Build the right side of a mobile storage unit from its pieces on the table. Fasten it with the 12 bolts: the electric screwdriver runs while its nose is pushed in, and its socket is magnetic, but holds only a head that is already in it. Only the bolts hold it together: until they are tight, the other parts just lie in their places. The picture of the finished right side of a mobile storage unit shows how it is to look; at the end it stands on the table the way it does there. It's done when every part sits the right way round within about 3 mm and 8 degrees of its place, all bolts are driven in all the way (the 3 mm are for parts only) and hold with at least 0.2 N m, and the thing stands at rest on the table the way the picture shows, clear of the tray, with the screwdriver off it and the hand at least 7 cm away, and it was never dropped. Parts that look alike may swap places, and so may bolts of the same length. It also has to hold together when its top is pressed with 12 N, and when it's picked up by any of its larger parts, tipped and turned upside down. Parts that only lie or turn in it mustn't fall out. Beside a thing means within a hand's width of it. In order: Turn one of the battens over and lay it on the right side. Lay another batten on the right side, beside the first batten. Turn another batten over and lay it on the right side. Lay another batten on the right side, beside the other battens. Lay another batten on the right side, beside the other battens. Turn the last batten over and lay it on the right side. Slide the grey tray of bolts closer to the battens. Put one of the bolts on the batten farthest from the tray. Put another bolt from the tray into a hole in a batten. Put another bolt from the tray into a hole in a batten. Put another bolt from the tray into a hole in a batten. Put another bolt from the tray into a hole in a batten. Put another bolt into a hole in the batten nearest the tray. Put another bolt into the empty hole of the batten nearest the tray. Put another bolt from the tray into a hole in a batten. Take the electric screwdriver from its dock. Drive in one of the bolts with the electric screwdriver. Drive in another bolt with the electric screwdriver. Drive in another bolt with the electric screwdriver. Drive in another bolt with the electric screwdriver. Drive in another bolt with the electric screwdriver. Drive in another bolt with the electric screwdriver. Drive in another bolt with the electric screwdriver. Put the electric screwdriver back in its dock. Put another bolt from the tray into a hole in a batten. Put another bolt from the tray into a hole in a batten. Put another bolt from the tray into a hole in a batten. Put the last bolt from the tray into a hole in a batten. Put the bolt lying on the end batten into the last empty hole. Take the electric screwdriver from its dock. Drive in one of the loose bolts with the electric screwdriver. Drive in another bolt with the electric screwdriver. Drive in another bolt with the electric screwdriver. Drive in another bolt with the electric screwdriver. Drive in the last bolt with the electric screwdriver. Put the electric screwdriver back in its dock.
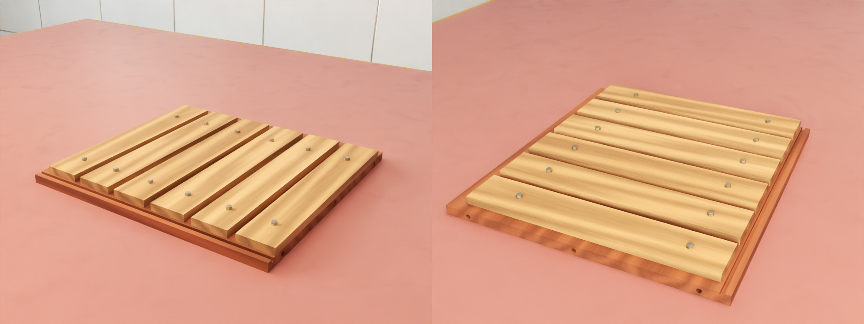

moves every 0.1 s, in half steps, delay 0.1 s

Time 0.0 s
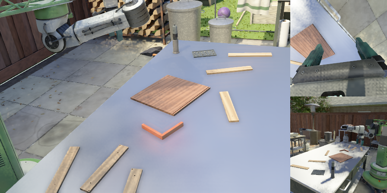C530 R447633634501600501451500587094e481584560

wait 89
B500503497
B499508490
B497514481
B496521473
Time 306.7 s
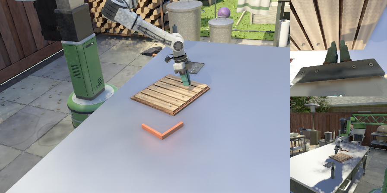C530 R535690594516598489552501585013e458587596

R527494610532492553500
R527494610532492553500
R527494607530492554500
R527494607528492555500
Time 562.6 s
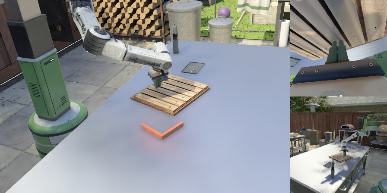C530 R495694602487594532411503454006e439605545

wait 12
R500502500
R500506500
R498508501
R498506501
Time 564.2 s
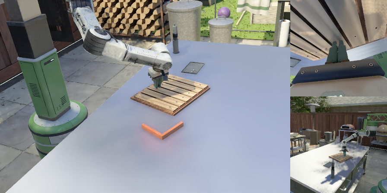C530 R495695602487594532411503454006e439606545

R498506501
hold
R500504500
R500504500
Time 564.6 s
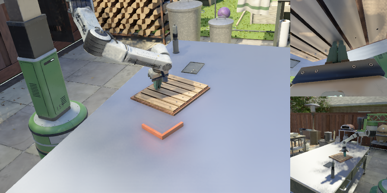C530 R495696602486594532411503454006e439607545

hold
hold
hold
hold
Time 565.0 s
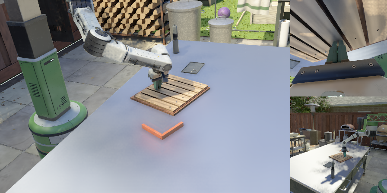C530 R495697602487594532411503454006e439607545

hold
hold
hold
hold
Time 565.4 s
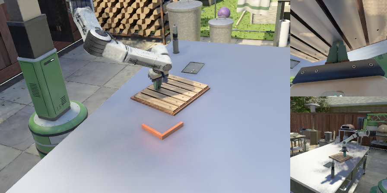C530 R495697602487594532411503454006e439607545

R500500500
R500502500500500500507
hold
hold
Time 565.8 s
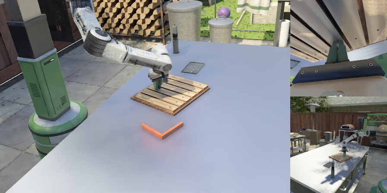C530 R495697602487594532411503454006e439607545

hold
hold
R498488501
R501472502
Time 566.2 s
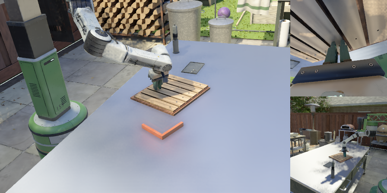C530 R495697602487594532411503454013e439607545

R511464512491496496500
R523466531479490490500
R542476553466484481500
R556484566457478473500
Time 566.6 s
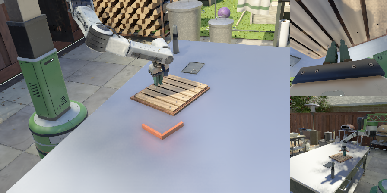C530 R497691605489596525413502451013e444601546

R566492577452476468500e639452580
R567494578452476466500
R568496582454476463500
R569498584456474462500
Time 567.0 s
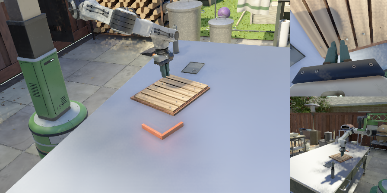C530 R510689620508599492422502437013e471590561

R569494584457476459500
R568492582458476456500
R567494583461476455500e576516650
R568494585463476454500
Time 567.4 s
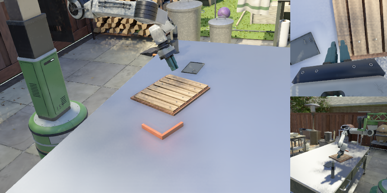C530 R524688638539586468435501424013e493591589

R565498584465478453500
R559502577468480455500
R545520562477484464500
R532530542485488474500
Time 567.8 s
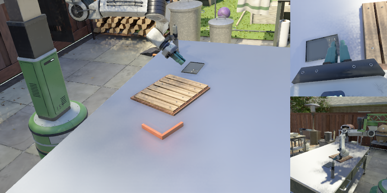C530 R538688655570559459449501414013e503597619

R517534520490494485500
R505528506
R501518497
hold
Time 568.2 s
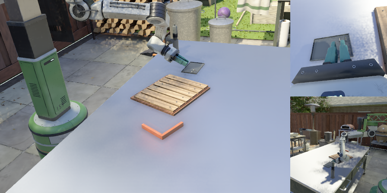C530 R542694662579546459454500411013e503606630

R499502498
hold
hold
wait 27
R504500498e500494504
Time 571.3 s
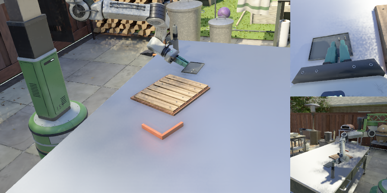C530 R542695661579547459454500411013e503606630

R512502494
R523504488
R533508481
R540508477
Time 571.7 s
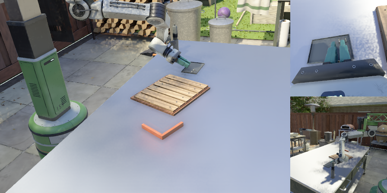C530 R546696660579547459454500411013e503606630

R535512480500498500500
R524516486
R512516494
R504512498
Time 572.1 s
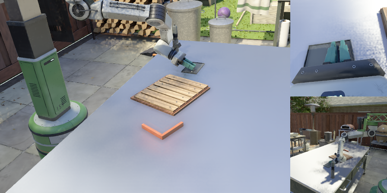C530 R552699656579546460454500411013e502607627

hold
R500500500
R500500500500500500494
hold
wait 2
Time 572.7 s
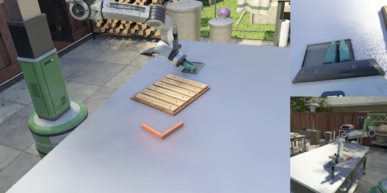C530 R553700656579546460454500411013e502608627

hold
R501500502500500500497
hold
hold
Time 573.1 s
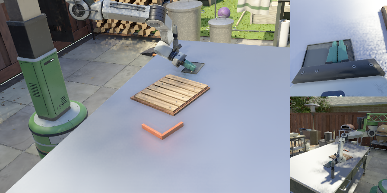C530 R553700656579546460454500411006e502608627

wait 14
R499488498
R498472496
R488454486504504507500
R471444470508510516500
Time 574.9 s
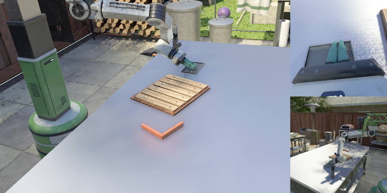C530 R552696656579547460454500411006e502606626

R451450448515514526500e498432420
R433468431522520534500
R424484420527524540500
R419494420530524541500e460460377
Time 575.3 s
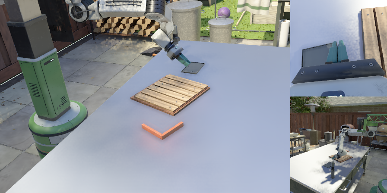C530 R541688644562566459444500417006e502594611

R417504421532524540500
R415506422532524537500
R415510422534524536500
R417504425538524535500
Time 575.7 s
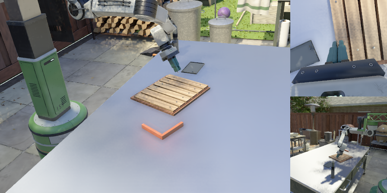C530 R524688628535588468431501428006e491588585

R419504424540524534500
R419504424540524534500
R420502426540524531500
R421502428543524527500
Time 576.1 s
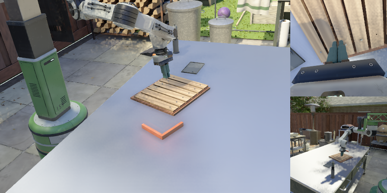C530 R507689612508599490420501441006e470587560

R425502432541524524500
R433504438539522523500
R442504448534518519500
R453506456529514512500
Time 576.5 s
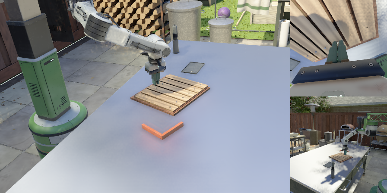C530 R492689598492598519411501455006e443591545

R467512470520510508500
R479518481513508507500
R489520492506504504500
R496520496
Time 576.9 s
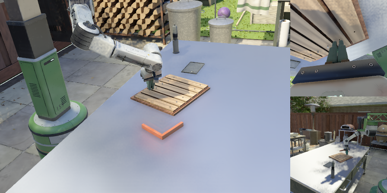C530 R486692593488594532408502462006e429597541

R499514498500500500500
R500506500
hold
hold
hold
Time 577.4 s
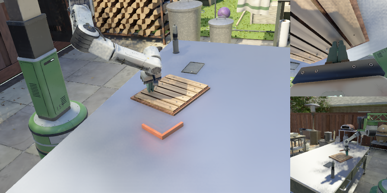C530 R486694592488594533408502462006e428600541

hold
hold
hold
R500500500
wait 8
R500500500
R500504500
R501508502
R499508503
R498506501
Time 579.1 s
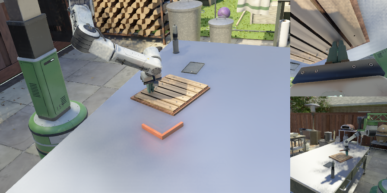C530 R486695593488594533408502462006e428600542

R500504500
R500504500
R500504500
hold
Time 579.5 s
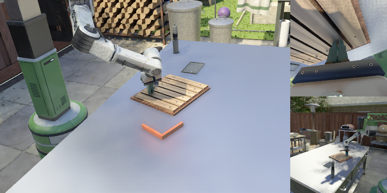C530 R486696593488594533408502462006e429601542

R500506500
hold
hold
hold
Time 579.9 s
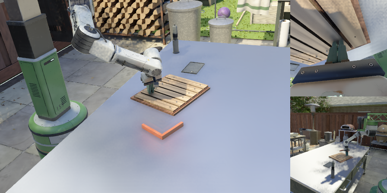C530 R486696593488594533408502462006e429601542

hold
R500502500
R500500500
R498498501
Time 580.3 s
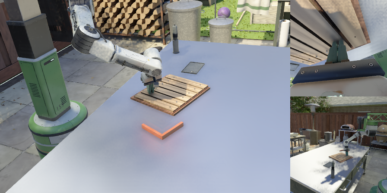C530 R486696593488594533408502462006e429601542

R497498499
hold
R500502500
R500504500
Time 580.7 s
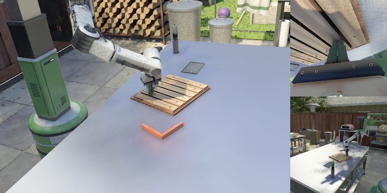C530 R486696593488594533408502462006e428601542

R501504502
R501502502
hold
R498498501
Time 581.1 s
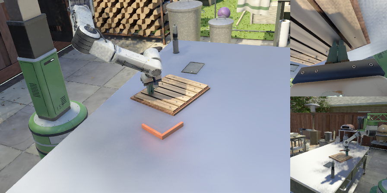C530 R486697592488594532408501462006e429601542

hold
hold
R500500500
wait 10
R498502501
R498502501500500500507
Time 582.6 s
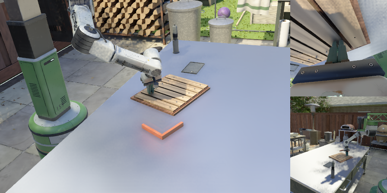C530 R486697592488594533408502462006e429601542

hold
hold
hold
R500496500
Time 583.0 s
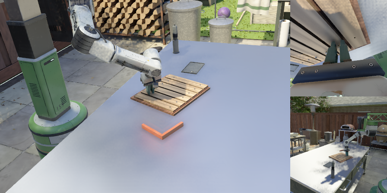C530 R486697593488594533408502462013e428601542

R500484500
R504472503497498499500
R513468516490492498500
R527470531479484495503
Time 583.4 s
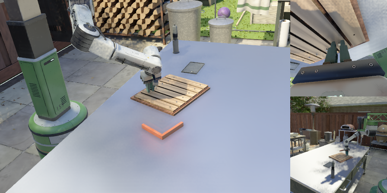C530 R486693593488594531408501461013e429599541

R542476548466474490500
R552484559457468486500
R559492567453466483500
R561494568454466481503
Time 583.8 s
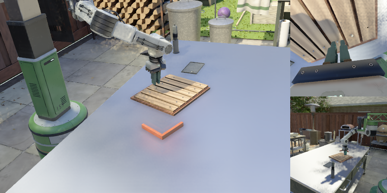C530 R497689605494600500419495442016e457586551

R563496571454466476495e637482603
R566496572455468473500
R567494574458468470500
R568492573458470465505
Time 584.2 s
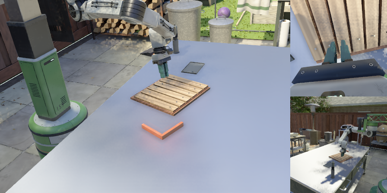C530 R509689618512595473431488428016e478584568

R568494577460470462500
R570494581464470460500
R570494581468470458500
R568498582471472456500
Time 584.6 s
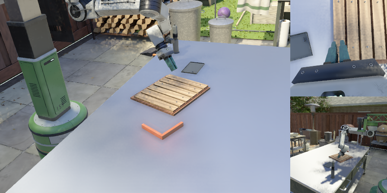C530 R523687635544577455444485418011e497586596

R564504577474474457500e529538629
R556510570479478459500
R541522551486484469500
R527528531492490479500
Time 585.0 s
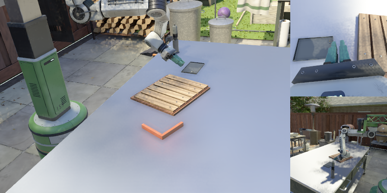C530 R536688651572552455455486412011e504594622

R513532512
R502526504498498496500
R499514498
hold
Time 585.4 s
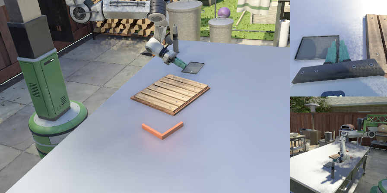C530 R539694654577546456457486411011e504602629

hold
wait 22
R502500499
R512502496
R524504494
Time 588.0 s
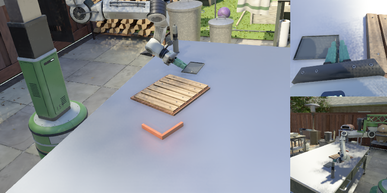C530 R539694654577546456457486411011e504602629

R538508492
R545510491
R540512491
R530514494
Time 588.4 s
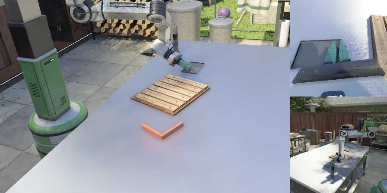C530 R547696652577546455457486411011e504603628

R516514496
R504512498
hold
hold
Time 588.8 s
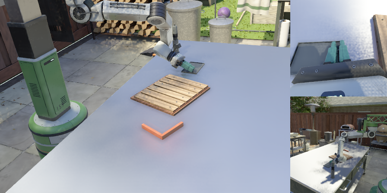C530 R550699651577546455457486411011e503605628

R501500502500500500496
hold
R500500500
hold
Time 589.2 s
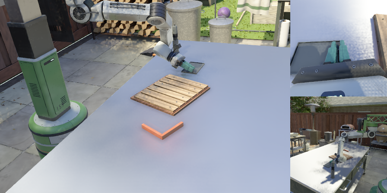C530 R550699651577546455457486411011e503606628

hold
R500500500500500500497
hold
hold
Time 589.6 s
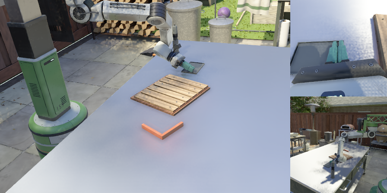C530 R550699651577546455457486411006e503606628

R500500500500500500506
hold
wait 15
R500496500
R500482500
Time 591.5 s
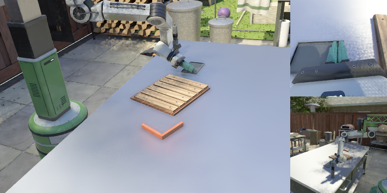C530 R550699651577546455457486411006e503606628

R495464494501500502500
R480450479504504512500
R463446463508508521500e499428445
R446458442511510530500
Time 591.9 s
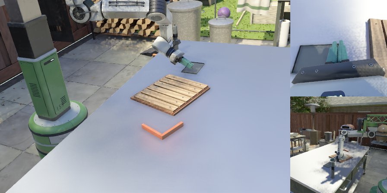C530 R547692648574551455456485411006e504599624

R433476429514512536500
R424490422518516540500
R421498424523516540500e463456391
R418504423524516539500
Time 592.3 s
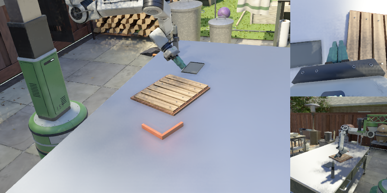C530 R533687634554572456452484414006e500586605

R418506423526516538500
R419508424526518538500
R421504428527518536500e424474395
R420504431531518534500
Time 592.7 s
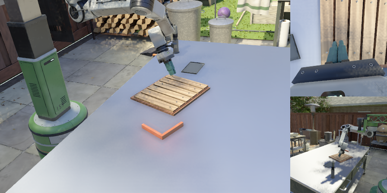C530 R517688618527590466446485417006e489579582

R421504428532520533500
R423502427534522532500
R423502427536522531500
R424502429537520528500
